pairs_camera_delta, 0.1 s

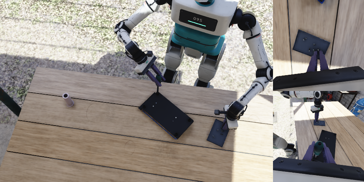R 136 -52 1626, 62 67 42, -56 74 -36, 31. L 516 206 1703, 4 46 89, -5 -89 46, 10. Base. Camera 1661, -4 -45 -89

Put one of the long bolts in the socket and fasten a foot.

R: position x=+0 y=+0 z=+1 rotation rx=-0.1 ry=+0.0 rz=+0.0 grip=-10 | L: position x=+0 y=+0 z=+0 grip=+1 | base forward=+0 left=+0 turn_left=+0.0
